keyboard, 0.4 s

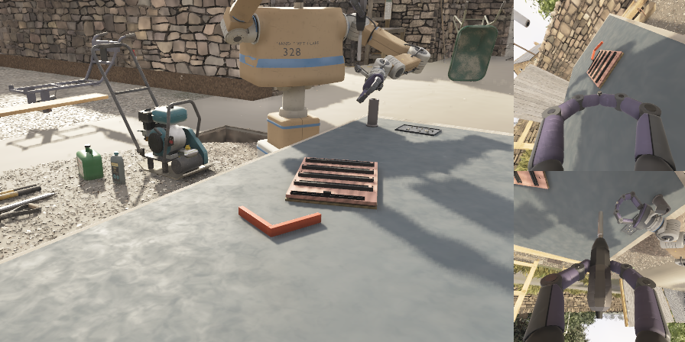R 322 6 1525, 57 82 -5, 14 -3 99, 22, tips 0 -19 145, 0 20 146. L 372 274 1580, -41 27 -87, -48 75 45, 0, tips 0 7 129, 0 -6 130. Base. Camera 1196, 0 33 95, 100 0 0

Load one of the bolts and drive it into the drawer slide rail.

R> x14 L> a29 r14 s29 i6 q4 j35
